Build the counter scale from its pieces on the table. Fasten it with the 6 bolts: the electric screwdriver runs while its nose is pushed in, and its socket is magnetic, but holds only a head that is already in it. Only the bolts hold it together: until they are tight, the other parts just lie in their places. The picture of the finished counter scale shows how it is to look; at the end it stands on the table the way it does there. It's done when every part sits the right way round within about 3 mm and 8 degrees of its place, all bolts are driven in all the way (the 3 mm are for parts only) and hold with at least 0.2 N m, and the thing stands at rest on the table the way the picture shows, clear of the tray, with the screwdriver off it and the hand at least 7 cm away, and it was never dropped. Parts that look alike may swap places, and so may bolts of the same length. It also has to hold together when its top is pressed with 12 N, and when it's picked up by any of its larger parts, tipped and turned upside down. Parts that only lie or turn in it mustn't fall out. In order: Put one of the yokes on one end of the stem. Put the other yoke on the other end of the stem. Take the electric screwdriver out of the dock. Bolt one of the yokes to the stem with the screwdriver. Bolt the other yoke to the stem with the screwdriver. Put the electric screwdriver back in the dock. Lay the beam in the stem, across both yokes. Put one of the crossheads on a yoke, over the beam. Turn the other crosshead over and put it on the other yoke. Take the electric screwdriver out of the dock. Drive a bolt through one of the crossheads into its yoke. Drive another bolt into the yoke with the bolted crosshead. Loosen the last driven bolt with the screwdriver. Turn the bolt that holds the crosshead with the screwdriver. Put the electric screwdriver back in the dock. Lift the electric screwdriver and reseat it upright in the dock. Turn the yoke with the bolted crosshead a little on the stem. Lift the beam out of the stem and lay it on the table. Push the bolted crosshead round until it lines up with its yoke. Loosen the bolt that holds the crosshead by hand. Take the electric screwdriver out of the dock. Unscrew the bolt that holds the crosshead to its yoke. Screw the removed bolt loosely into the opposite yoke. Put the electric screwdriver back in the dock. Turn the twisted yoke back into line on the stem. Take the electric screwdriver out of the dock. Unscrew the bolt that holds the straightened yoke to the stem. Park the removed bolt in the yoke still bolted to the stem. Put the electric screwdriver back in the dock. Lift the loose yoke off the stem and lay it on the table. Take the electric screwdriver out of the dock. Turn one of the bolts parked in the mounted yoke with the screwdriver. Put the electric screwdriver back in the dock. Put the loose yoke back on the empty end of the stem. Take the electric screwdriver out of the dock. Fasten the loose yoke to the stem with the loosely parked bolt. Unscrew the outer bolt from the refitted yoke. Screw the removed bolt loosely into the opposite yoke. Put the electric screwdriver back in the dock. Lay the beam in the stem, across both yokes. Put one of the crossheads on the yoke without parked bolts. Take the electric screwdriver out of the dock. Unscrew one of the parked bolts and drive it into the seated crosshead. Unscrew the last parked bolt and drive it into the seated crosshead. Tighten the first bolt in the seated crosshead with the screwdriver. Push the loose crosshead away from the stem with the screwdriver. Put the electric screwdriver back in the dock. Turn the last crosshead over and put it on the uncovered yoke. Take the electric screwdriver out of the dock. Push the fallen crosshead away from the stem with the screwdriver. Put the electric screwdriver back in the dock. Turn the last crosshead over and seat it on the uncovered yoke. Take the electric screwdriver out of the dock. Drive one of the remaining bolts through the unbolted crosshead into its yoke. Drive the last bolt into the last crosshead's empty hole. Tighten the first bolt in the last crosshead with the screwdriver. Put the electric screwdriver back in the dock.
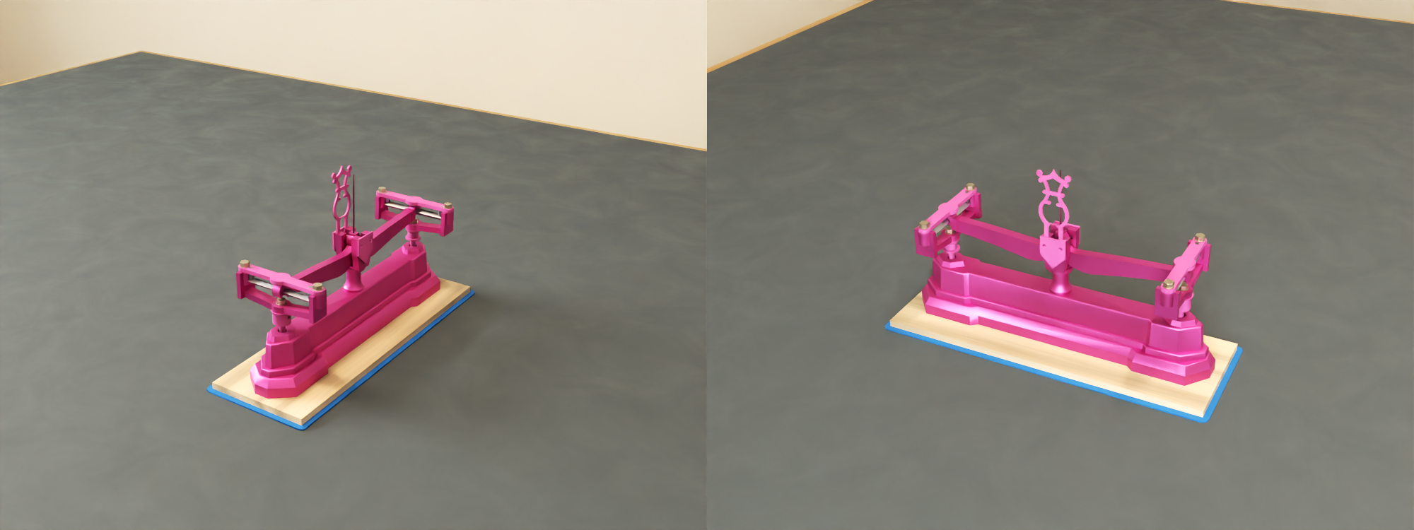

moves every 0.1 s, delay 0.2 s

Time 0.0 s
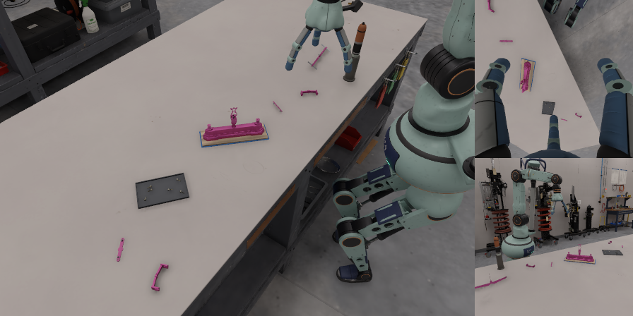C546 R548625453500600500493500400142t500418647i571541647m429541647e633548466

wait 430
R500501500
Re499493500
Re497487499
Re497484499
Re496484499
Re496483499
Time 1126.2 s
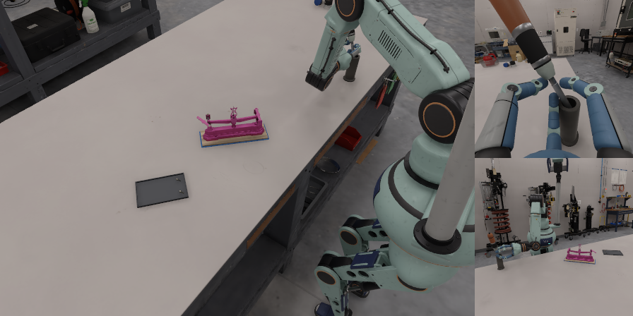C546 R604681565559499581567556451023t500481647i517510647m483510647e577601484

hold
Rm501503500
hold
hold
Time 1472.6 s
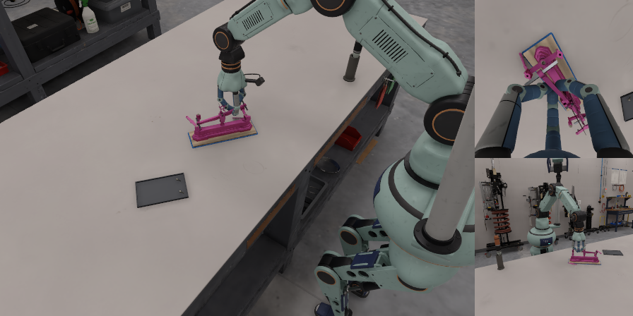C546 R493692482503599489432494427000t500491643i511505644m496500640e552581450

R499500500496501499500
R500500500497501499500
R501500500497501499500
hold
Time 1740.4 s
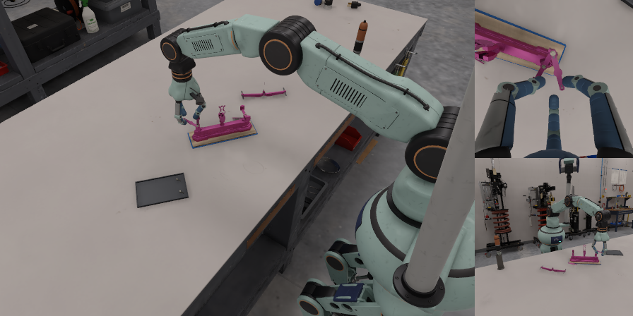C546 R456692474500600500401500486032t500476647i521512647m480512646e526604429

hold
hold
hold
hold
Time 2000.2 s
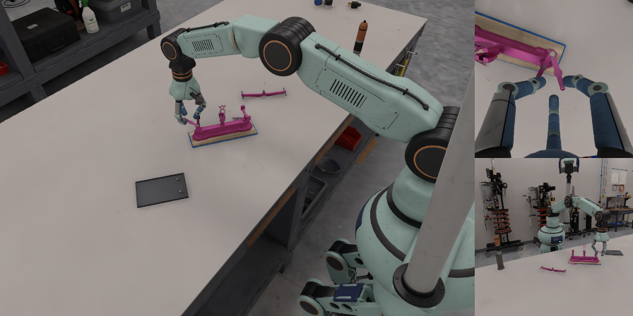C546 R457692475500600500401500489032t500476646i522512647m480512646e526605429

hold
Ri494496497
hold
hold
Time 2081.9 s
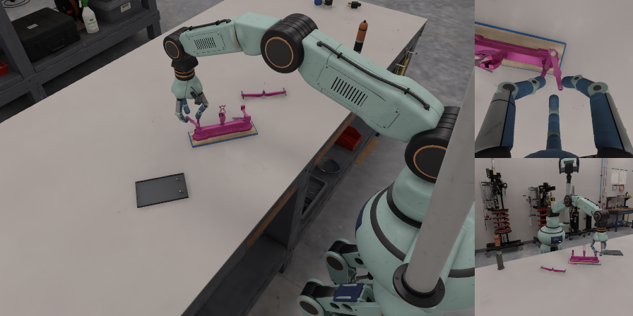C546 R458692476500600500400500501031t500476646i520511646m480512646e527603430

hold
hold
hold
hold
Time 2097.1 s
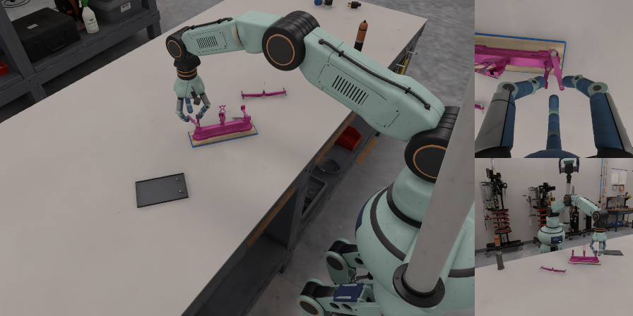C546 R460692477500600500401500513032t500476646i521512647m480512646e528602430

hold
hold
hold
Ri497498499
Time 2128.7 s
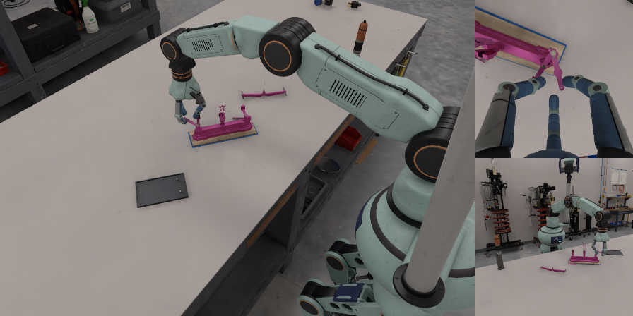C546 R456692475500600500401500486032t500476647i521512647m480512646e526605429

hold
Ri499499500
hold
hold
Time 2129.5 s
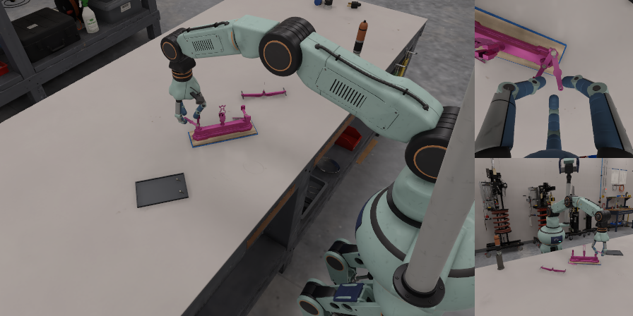C546 R456692476500600500401500487031t500476647i520512647m480512646e526605429

hold
Ri500500499
hold
hold
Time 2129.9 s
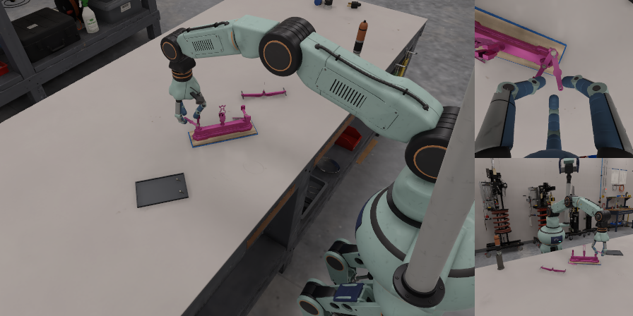C546 R456692476500600500401500486031t500476646i520512646m480512646e526605429

Ri500500501
Ri500500501
hold
Rt500499501
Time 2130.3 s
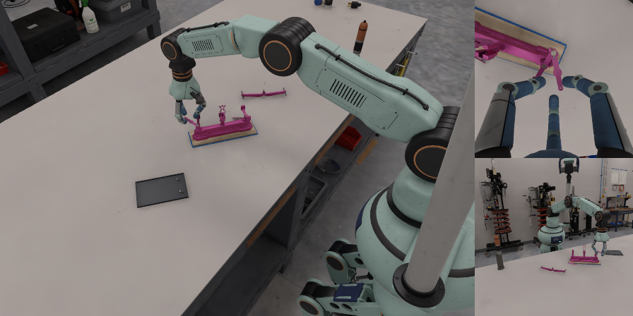C546 R456692476500600500401500487032t500476646i521512647m480512646e526605429

hold
hold
hold
hold
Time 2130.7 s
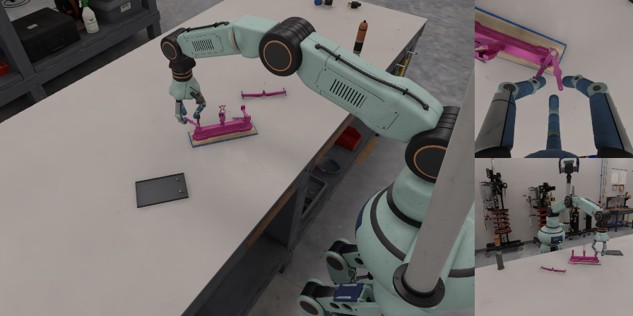C546 R456692476500600500401500487032t500476647i521512647m480512646e526605429

R501500500500501500500
hold
R501500501500501500500t500498500
hold
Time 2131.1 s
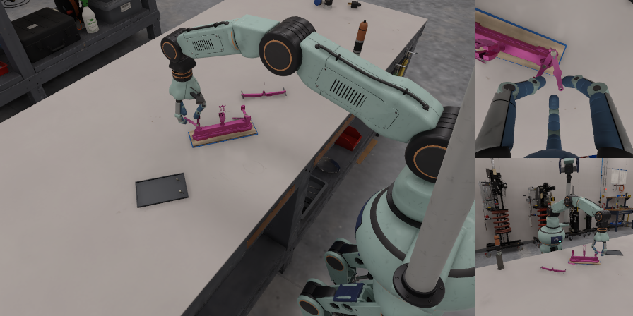C546 R457692476500600500401500487032t500476647i521512647m480512646e526605429

R500500501500501500500
hold
hold
hold
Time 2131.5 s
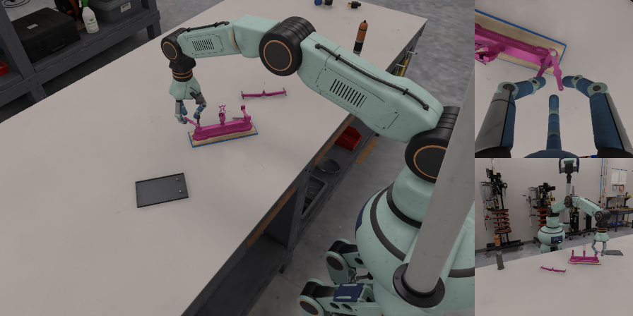C546 R457692476500600500401500489032t500476646i521512647m480512646e526605429

hold
hold
hold
hold
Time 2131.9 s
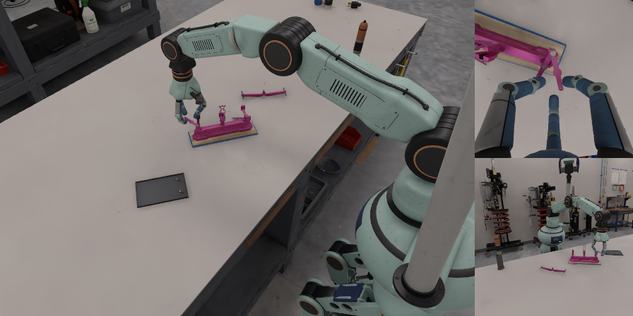C546 R457692476500600500401500489032t500476646i521512647m480512646e526605429

hold
hold
hold
hold
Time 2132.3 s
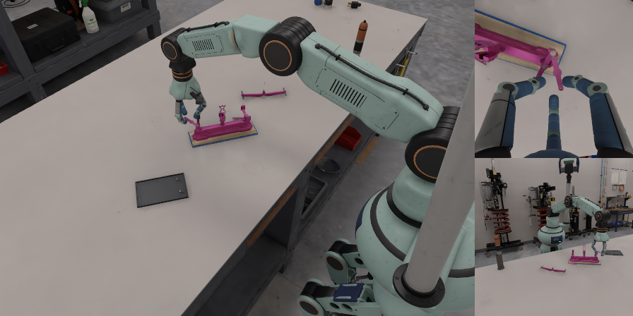C546 R457692476500600500401500489032t500476646i521512647m480512646e526605429

hold
hold
hold
hold
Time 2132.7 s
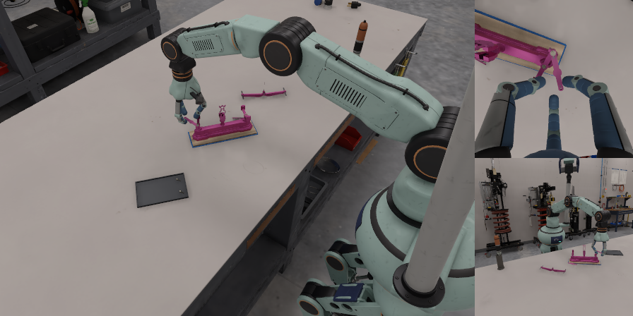C546 R457692476500600500401500489032t500476646i521512647m480512646e526605429

Rt500498501
hold
hold
hold
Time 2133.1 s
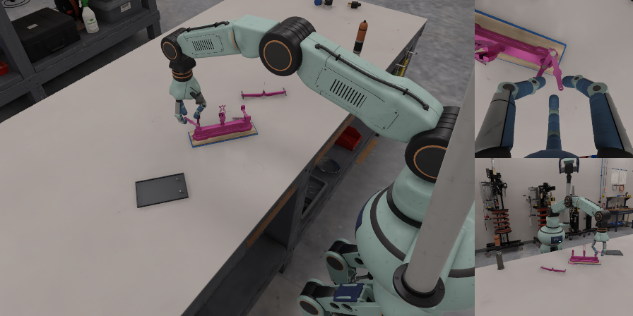C546 R457692476500600500401500489032t500476647i521512647m480512646e526605429

hold
hold
hold
hold
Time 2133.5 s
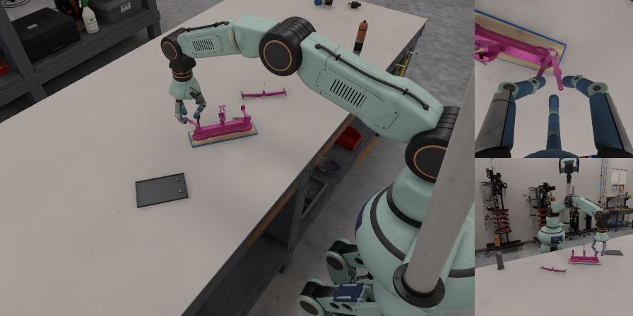C546 R457692476500600500401500489032t500476647i521512647m480512646e526605429

R501500501500501500500
hold
R501500501500501500500
Rt500497500
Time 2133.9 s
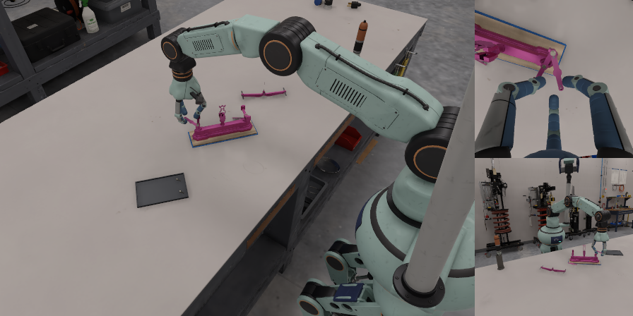C546 R457692476500600500401500490032t500476647i521512647m480512646e526605429

hold
hold
Rt500497501
hold
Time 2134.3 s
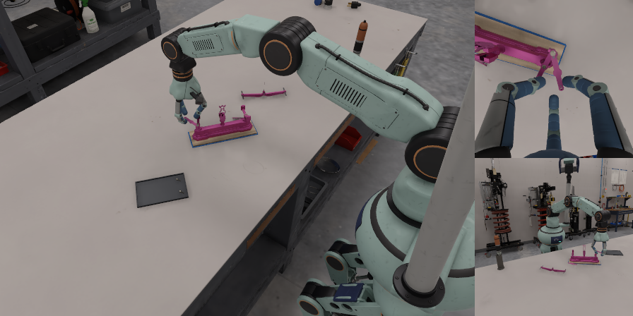C546 R457692476500600500400500491032t500476646i521512647m480512646e526605429

hold
hold
Ri500499499
hold
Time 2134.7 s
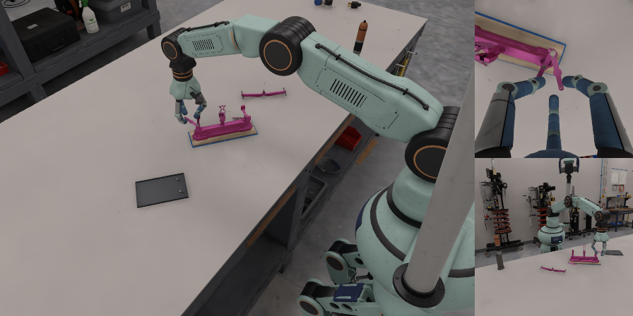C546 R457692476500600500400500491032t500476646i521512647m480512646e526605429

hold
hold
Rt500497502i499500500
hold
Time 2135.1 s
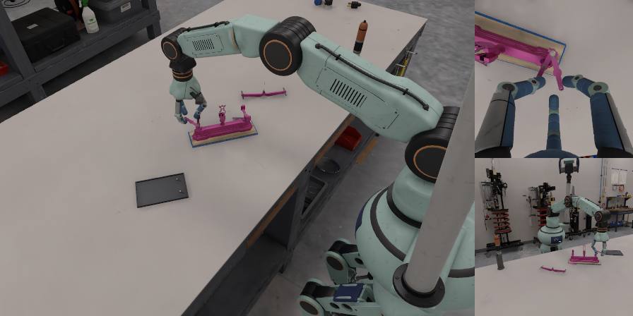C546 R457692476500600500400500491032t500476646i521512646m480512646e526605429

hold
hold
hold
hold
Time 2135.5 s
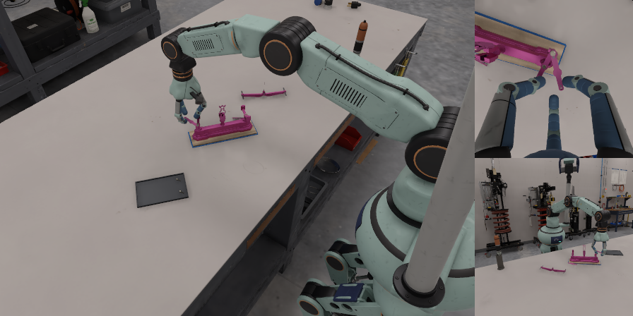C546 R457692476500600500400500491032t500476647i521512646m480512646e526605429

hold
Rt500497500
hold
hold
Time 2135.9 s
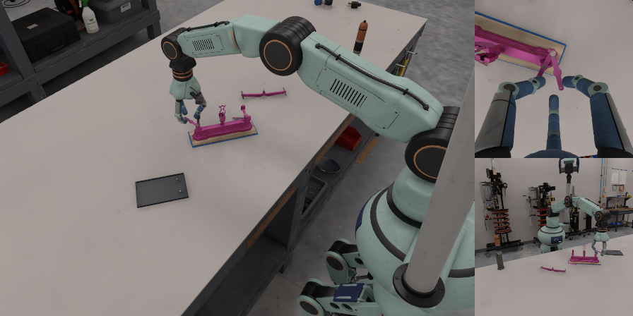C546 R457692476500600500400500491032t500476647i521512646m480512646e526605429

hold
hold
R501500501500501500500t500498501
hold
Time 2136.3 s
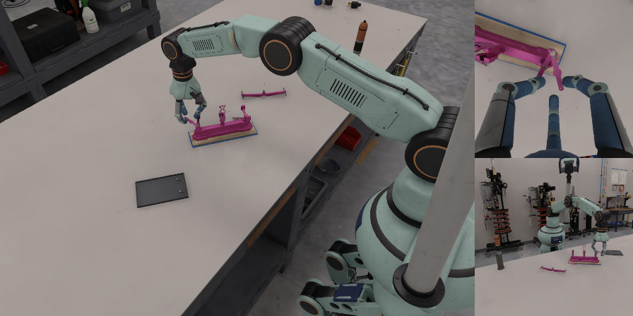C546 R457692476500600500400500491032t500476646i521512646m480512646e526605429

R502501502500501500500
R502501502500501500500
Ri500499500
hold
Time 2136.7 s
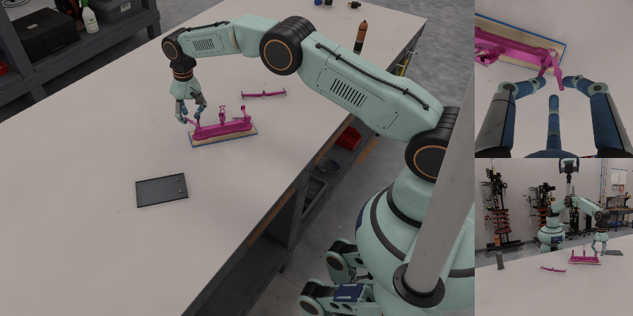C546 R457692476500600500400500492032t500477646i521513647m480512646e526604429

Rt500496501
hold
Ri499499500
hold
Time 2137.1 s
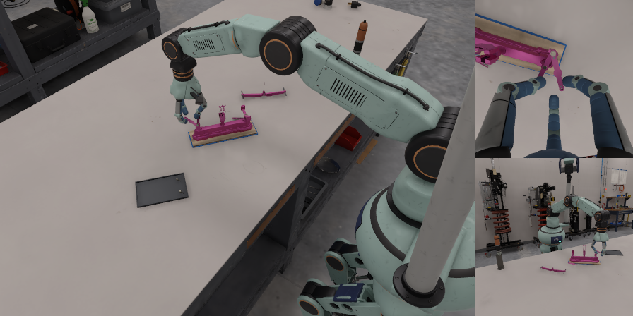C546 R457692476500600500400500493032t500477646i521512647m480512646e526604429

hold
hold
hold
Rt500495501
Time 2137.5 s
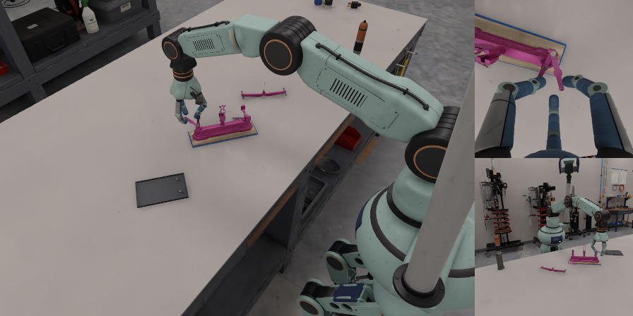C546 R457692476500600500400500493032t500477646i521512647m480512646e526604429

hold
Rt500495502
R501500501
hold
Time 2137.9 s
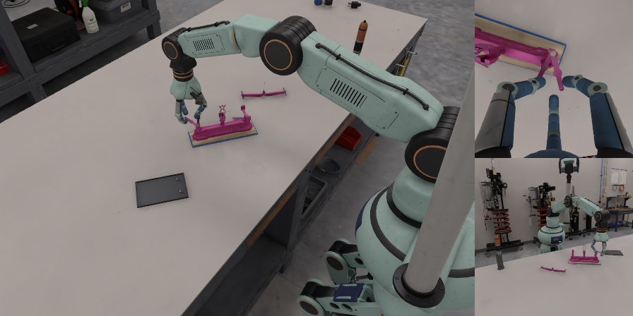C546 R457692476500600500400500493032t500476646i521512647m480512646e526604429

hold
Ri499499499
hold
hold
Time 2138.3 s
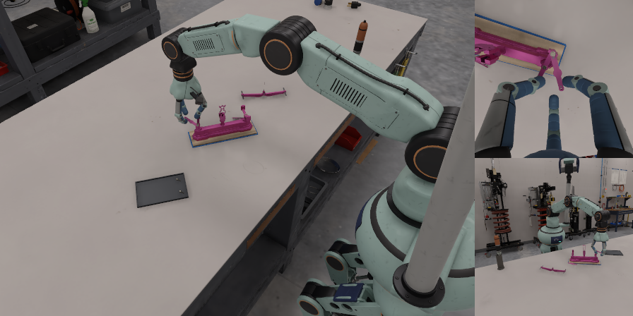C546 R457692476500600500400500493032t500476647i521512647m480512646e526604429

hold
Ri499499500
hold
Rt500497501
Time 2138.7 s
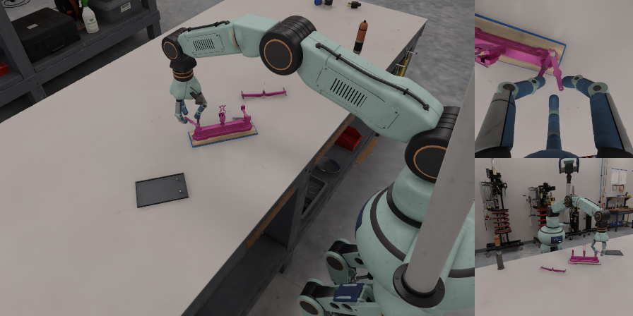C546 R457692476500600500400500493032t500476647i521512646m480512646e526604429

R501500502500501500500
hold
R501500502500501500500
Rt500497500
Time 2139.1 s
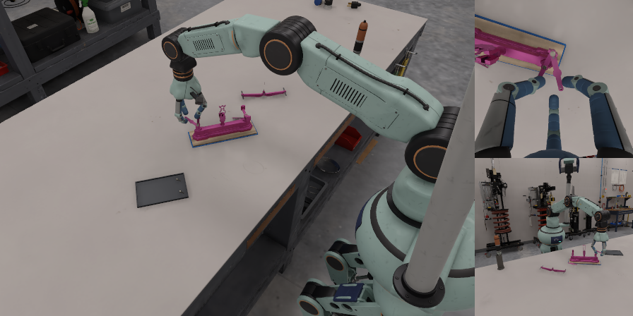C546 R457692476500600500400500494032t500476647i520512646m480512646e526604429

Ri500499500
hold
Rt500497501
hold
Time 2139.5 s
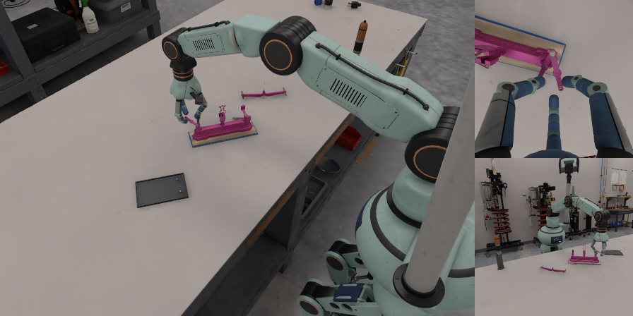C546 R457692476500600500400500494032t500476646i521511647m480512646e526604429

hold
hold
Ri499500500
Ri499500500
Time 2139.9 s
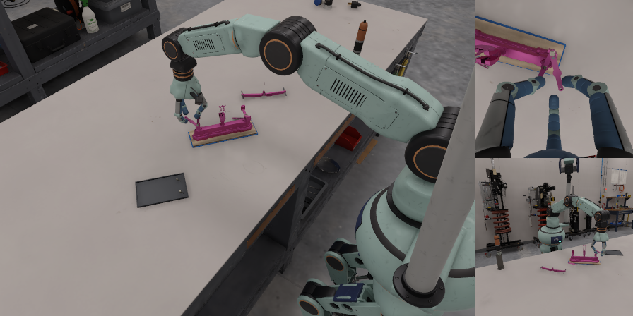C546 R457692476500600500400500494032t500476646i521511647m480512646e526604429

Ri500501500
hold
hold
hold
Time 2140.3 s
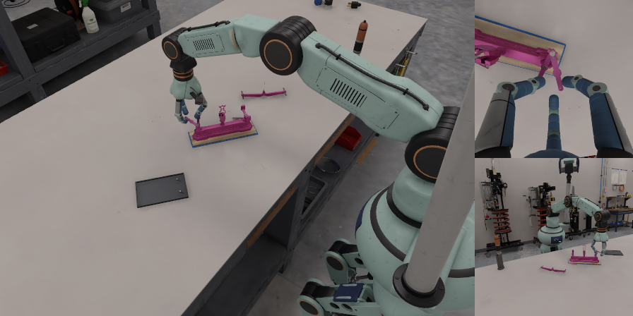C546 R457692476500600500400500494032t500476646i521512647m480512646e526604429

hold
hold
hold
hold
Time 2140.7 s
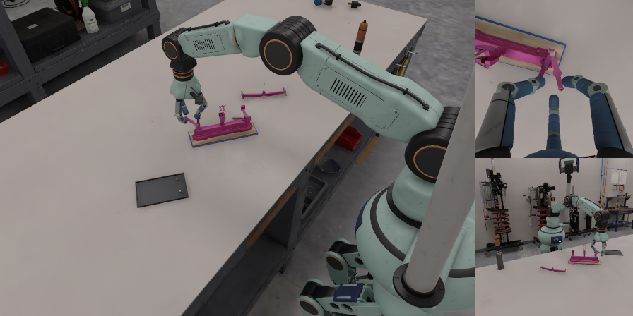C546 R457692476500600500400500494032t500476646i521512647m480512646e526604429

hold
hold
Rt500498502
hold
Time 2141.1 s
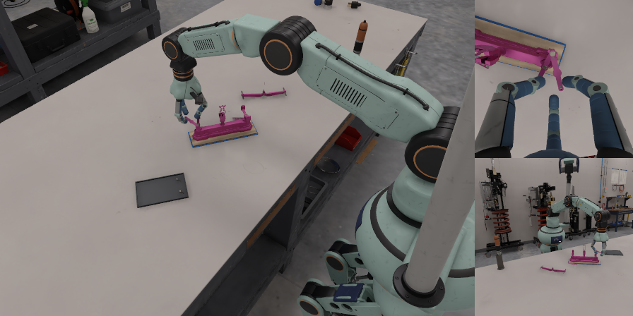C546 R457692476500600500400500494032t500476646i521512647m480512646e526604429

hold
hold
R500501501500501500500t500497500
hold
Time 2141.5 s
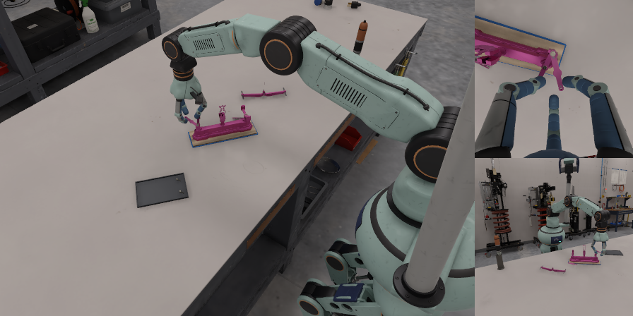C546 R457692476500600500400500494032t500476647i521513647m480512646e526604429

R501501502
R501500502500501500500
hold
R501500501
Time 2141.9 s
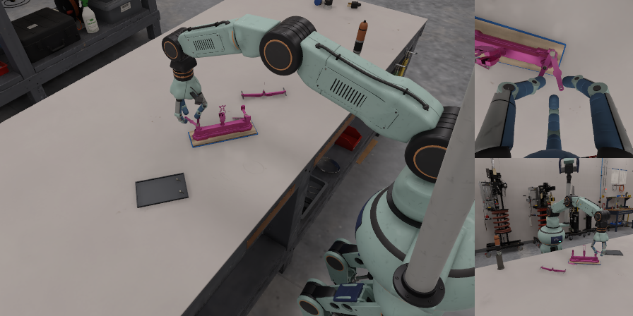C546 R457692476500600499400500496032t500476647i521513647m480512646e526605430

R502500501
hold
Ri500499500
R500500501
